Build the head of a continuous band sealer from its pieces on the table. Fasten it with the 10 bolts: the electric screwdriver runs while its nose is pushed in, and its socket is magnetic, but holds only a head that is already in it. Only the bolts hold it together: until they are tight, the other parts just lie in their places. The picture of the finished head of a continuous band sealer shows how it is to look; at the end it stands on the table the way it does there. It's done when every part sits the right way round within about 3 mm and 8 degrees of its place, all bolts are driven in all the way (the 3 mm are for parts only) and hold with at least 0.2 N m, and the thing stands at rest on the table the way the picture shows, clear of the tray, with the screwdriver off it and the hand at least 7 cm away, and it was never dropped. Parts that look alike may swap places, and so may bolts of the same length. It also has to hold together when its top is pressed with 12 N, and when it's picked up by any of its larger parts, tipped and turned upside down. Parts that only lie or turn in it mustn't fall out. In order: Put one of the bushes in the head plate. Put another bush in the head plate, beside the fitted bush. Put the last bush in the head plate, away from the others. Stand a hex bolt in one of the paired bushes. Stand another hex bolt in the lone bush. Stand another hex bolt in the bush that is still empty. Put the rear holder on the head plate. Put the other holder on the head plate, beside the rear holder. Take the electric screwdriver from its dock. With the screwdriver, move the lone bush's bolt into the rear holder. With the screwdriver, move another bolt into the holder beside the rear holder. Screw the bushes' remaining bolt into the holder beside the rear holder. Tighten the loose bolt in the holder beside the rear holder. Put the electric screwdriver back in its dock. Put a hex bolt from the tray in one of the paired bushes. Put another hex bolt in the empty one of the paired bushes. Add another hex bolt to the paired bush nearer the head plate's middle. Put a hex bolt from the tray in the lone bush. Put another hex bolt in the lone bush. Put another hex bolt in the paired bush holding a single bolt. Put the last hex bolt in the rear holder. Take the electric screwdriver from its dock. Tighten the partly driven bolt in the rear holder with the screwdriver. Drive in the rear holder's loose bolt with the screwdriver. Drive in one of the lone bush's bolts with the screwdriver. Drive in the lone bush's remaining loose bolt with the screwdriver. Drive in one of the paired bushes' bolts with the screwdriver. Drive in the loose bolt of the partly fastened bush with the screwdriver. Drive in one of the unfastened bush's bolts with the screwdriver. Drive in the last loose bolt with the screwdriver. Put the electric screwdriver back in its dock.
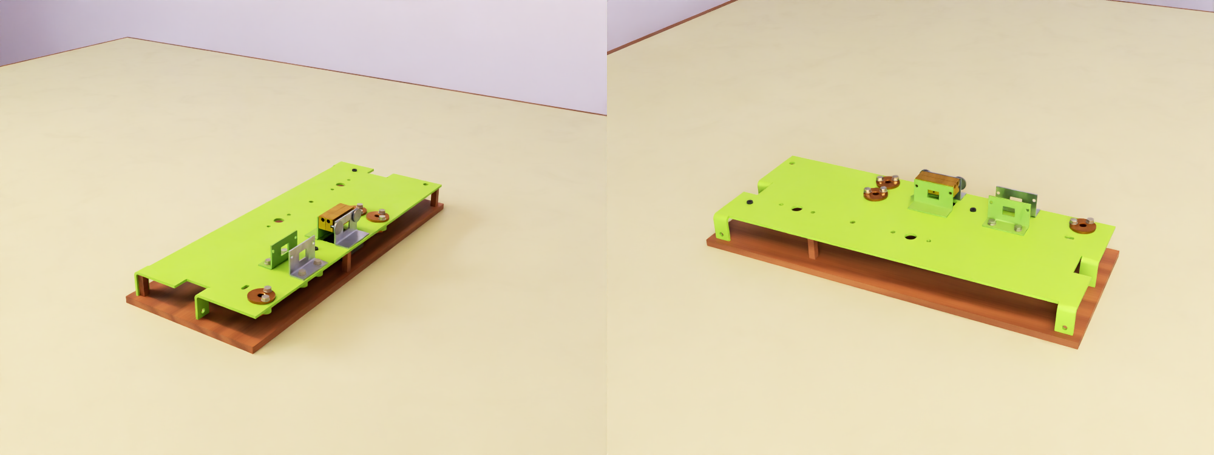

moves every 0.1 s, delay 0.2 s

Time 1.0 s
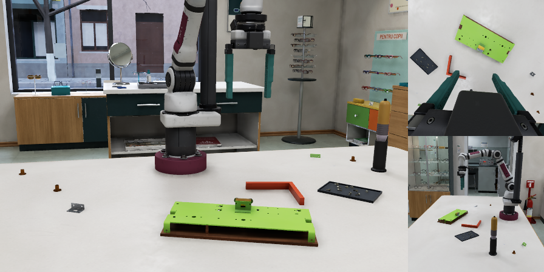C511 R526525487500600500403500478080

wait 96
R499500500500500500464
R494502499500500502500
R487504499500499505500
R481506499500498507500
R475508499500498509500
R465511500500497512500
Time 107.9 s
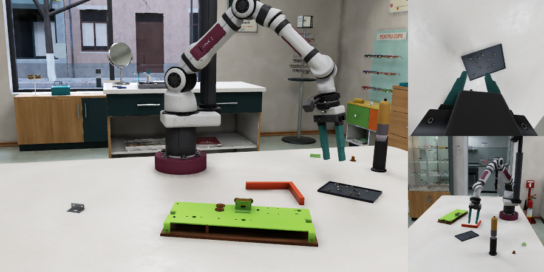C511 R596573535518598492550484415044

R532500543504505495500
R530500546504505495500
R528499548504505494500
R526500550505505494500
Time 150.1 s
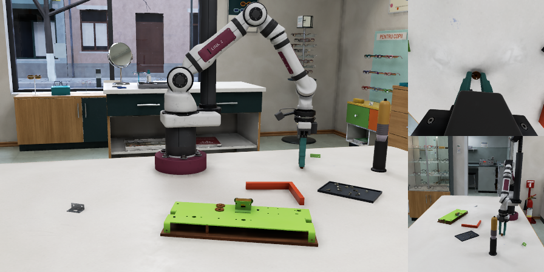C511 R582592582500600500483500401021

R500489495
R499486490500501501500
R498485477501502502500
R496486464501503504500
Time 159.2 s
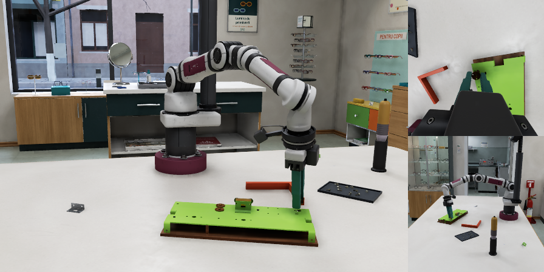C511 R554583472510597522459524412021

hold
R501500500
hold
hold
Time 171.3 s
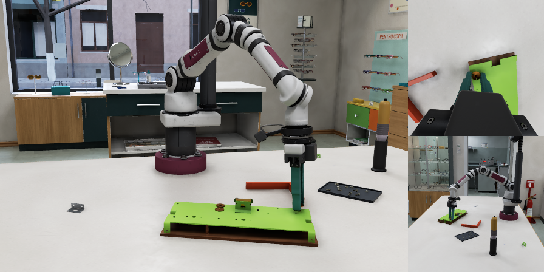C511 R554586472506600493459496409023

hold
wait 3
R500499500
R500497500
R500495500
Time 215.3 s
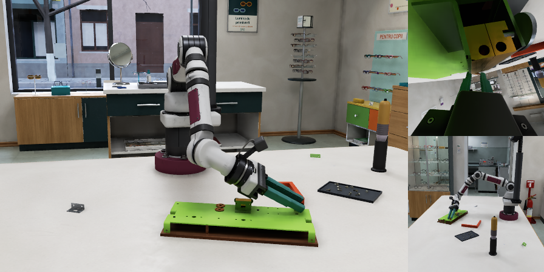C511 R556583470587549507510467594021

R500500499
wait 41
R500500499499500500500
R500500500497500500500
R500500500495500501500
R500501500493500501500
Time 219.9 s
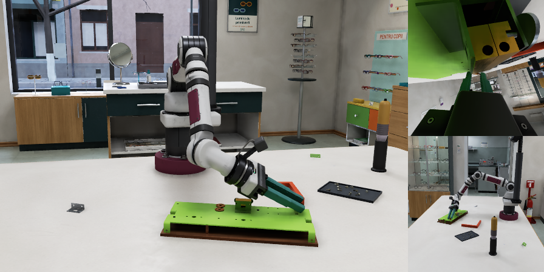C511 R556583470587549507510468594021

R500501500492500501500
R500501501491500501500
R500501501491500502500
R500501501491500502500
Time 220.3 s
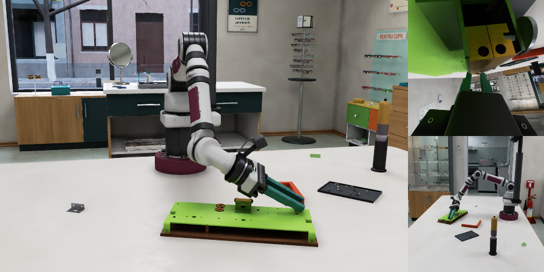C511 R556583471586550502511478597021

R499501501491500501500
R499501501492500501500
R499501501493500502500
R499501501494500501500
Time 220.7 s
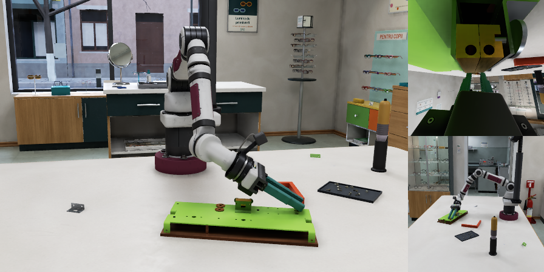C511 R556584471586551495511491599021

R500502501496500501500
R500502501497500501500
hold
hold
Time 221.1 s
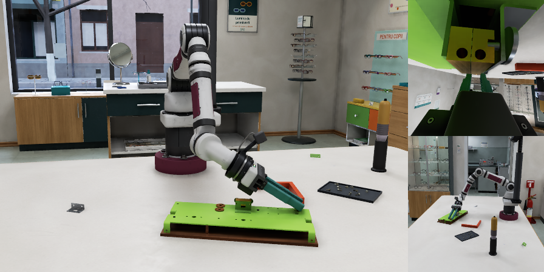C511 R556584471585553491512499599021

R500500500500499500500
hold
hold
hold
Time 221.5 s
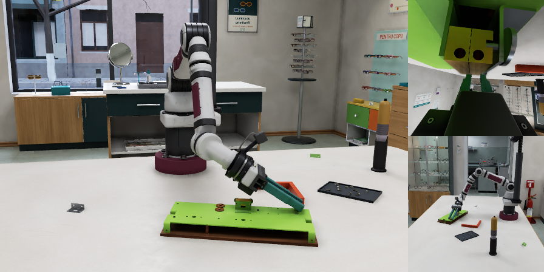C511 R556584471585553491511500599021

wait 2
R500502500
R500503500500500500515
R500502500500500500506
hold
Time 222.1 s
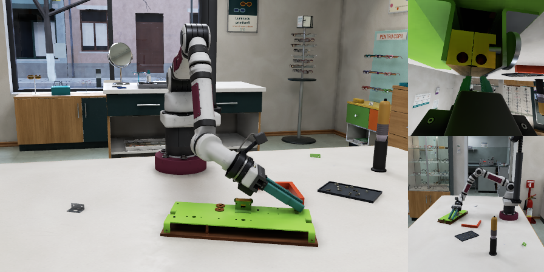C511 R556585471585553491511500599021

hold
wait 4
R500499500
R499498500
R498497500
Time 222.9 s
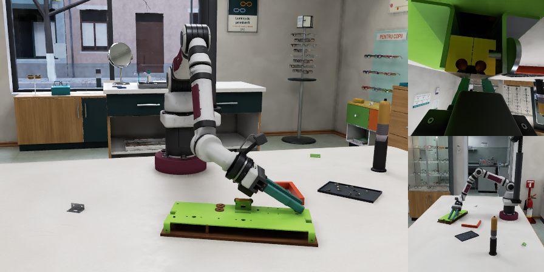C511 R556585471585553491511500599027

R497495501
R496494501
R495493501
R495493501
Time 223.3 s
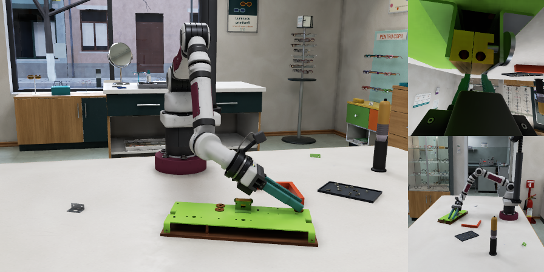C511 R555584472585553491511500599027

R496493500
R497495500
R499496500
hold
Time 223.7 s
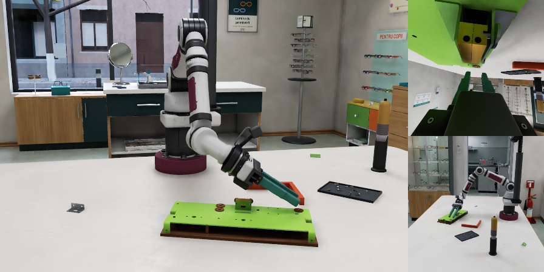C511 R553581472585553491511500599027

R500499500
hold
hold
hold
hold
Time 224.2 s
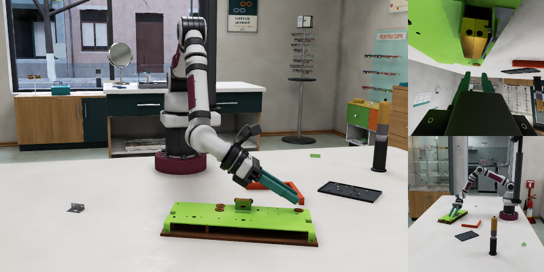C511 R553580472585553491511500599027

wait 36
R501498501500500500540
R503494503500499500540
R507490507500496501540
R511489512500493502533
R517490518500489504500
R525492526500484506500
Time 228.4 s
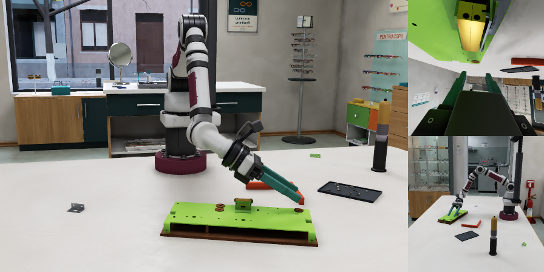C511 R555577474584553494507500600061

R532494533500480508500
R534495537499478510500
R534497540498477511500
R535499541496477512500
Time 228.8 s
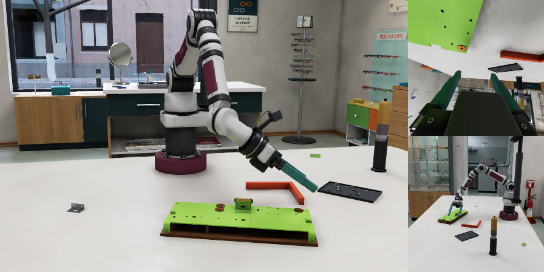C511 R566574485578562513484500599072

R536503541495477513500
R535507540493478513500
R532510536493480512500
R525508527494484509500
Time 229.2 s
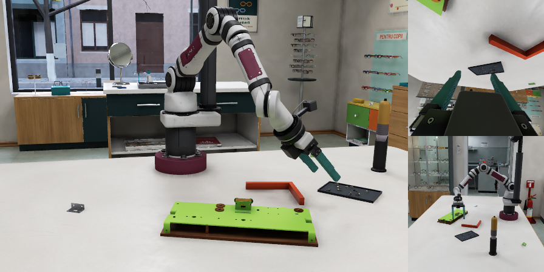C511 R581575502557576531453500588072

R517506519495489506500
R511505513496493504500
R508504509497495503500
R506502505
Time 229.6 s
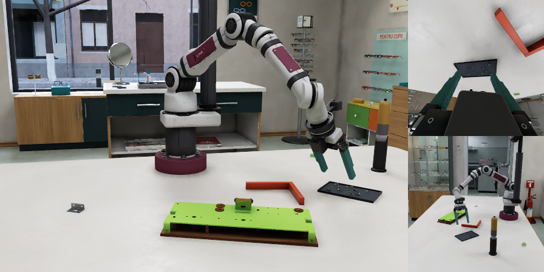C511 R590578513540585534435500576072

R504502504499498501500
hold
hold
hold
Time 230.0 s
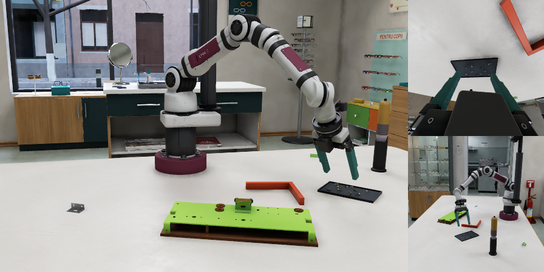C511 R592579515536587534432500573072

hold
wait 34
R500500501499498500460
R501500502498495500460
R501500502496492499460
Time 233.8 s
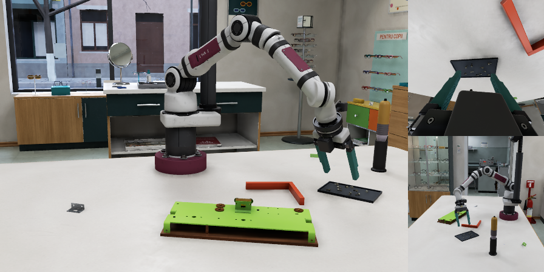C511 R592579515536587534431500573072

R501501503494490499471
R501501504492487499500
R501501506490482499500
R500502507488477499500
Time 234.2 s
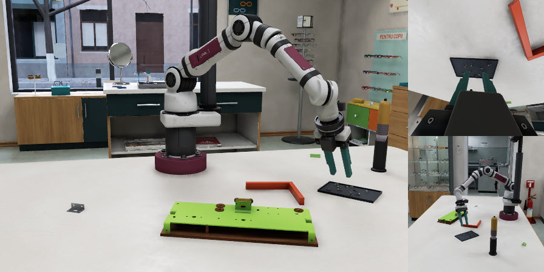C511 R593579516533589531422507562029

R501503509486473499500
R501502509486471499500
R501502510486470499500
R501502510487470499500
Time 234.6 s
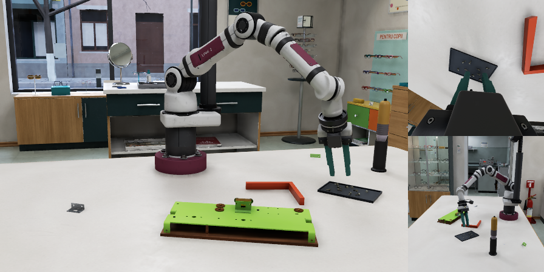C511 R593580520524594524405517527029

R502502509487470499500
R502502508487470500500
R501502509488469501500
R501502509489469501500
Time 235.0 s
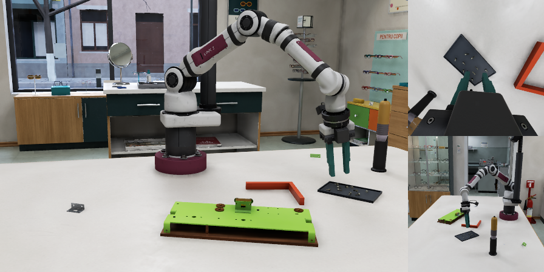C511 R594581523516598515404519481029

R501501509489469501500
R501501509489469501500
R501501509490470502500
R501502509492473502500
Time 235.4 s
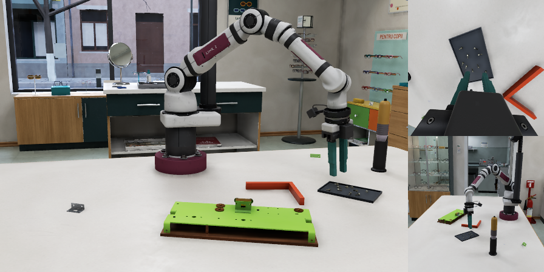C511 R594582527511599506419512443029

R500502507493479502500
R500504505495485501500
R501506502497490501500
R501507502499494501500
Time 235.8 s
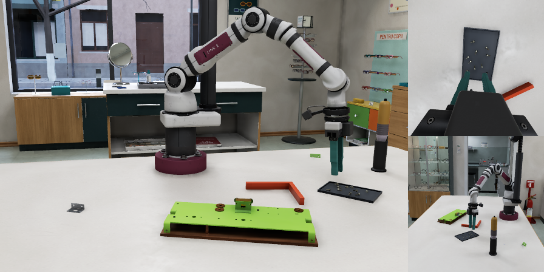C511 R594583530508600497446502416029

R501507501499496500500
R501505501
hold
R500500500500500500500
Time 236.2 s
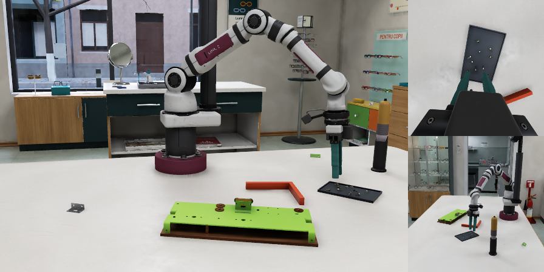C511 R595585531508600496452500412029

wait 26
R500500500500500500483
R500503500
R500506500
R499509500500501500500
R499511501
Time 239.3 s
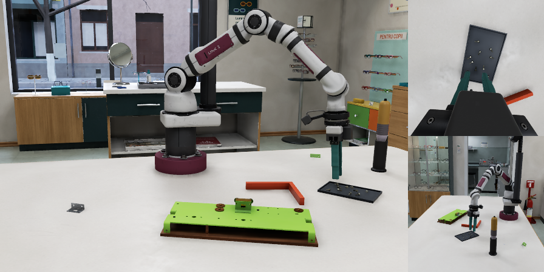C511 R595586531508600496452500412016

R499511501500501500500
R500510500500501500500
R500508499
R500506500
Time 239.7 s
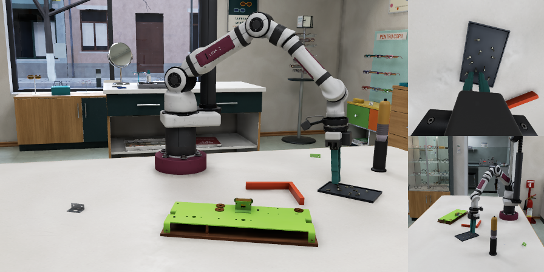C511 R594591531507600496451500413012

R500504501
R500503501
R500502500
R501502500
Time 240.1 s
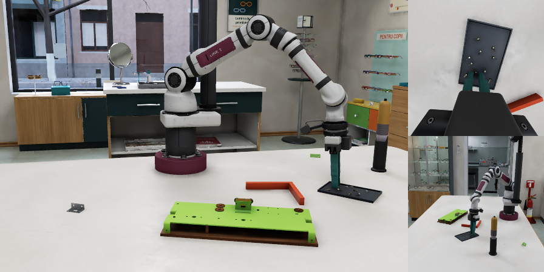C511 R595593531508600496450500413012

R501501500
R500502500
R500502500500500500488
hold
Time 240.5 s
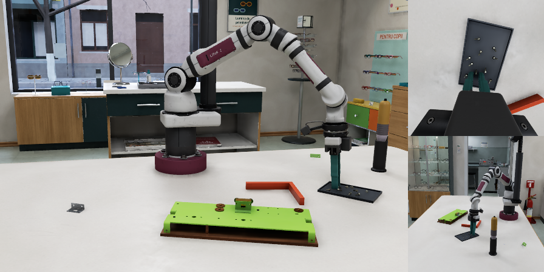C511 R595593531508600496450500413012

hold
hold
hold
hold
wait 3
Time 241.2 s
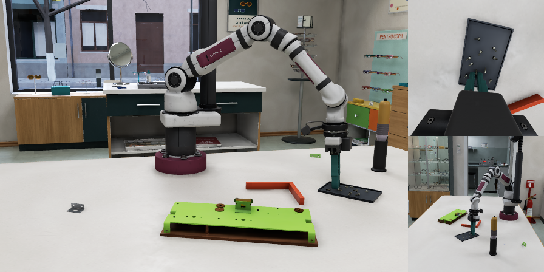C511 R595593531507600496450500413007

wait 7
R500500500
R500499500
R499498500
R499496500
R500494500
R500491500
R498486499499499501500
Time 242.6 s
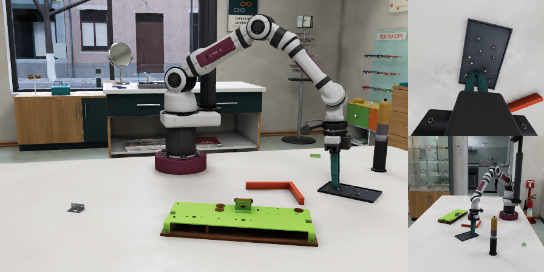C511 R595592531508600496450500413007

R493482495498497503500
R483481484495492508500
R471483474493488512500
R463488468491485516500
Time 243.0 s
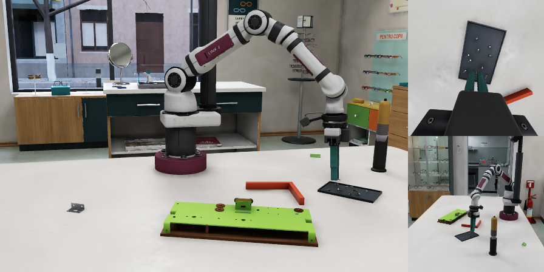C511 R591585528503600493455495411007

R458492466491484518500
R454493465491485520500
R453493466491485521500
R453493467492485522500
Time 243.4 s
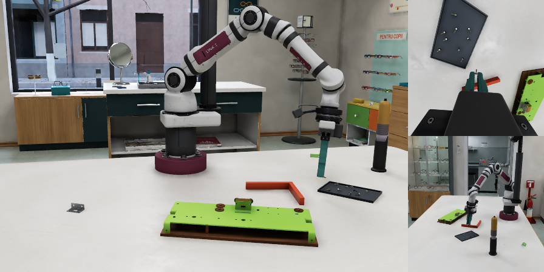C511 R575581515484597480479477405007

R453493469493485523500
R453495470494486524500
R453496471494486526500
R452495471495487527500
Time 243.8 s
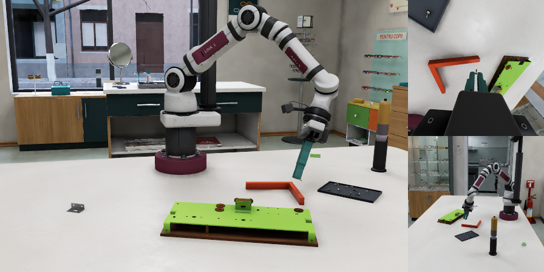C511 R558578503464588468504467406007

R452494471497487527500
R451495472498488528500
R451497472499489528500
R451497475500489529500
